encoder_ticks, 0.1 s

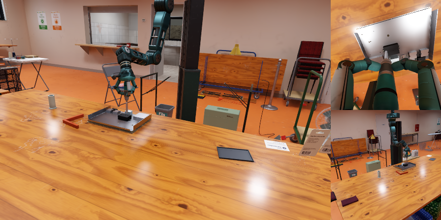R joints -47 11 95 34 -84 124, 305 327 167, -1 -1 -100, 27 -96 0, 24, tips 0 -21 135, 19 11 134, -16 9 134. Torso joints 815. Base. Camera 231 1474 494, -12 -93 -34, -99 11 5
1517,2168,3131,2434,1090,3459,24,0,-21,135,19,11,134,-16,9,134,815,0,0,2048

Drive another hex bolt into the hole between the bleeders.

1443,2199,3082,2411,1148,3509,9,0,-11,128,0,7,121,-5,-2,124,816,0,0,2048
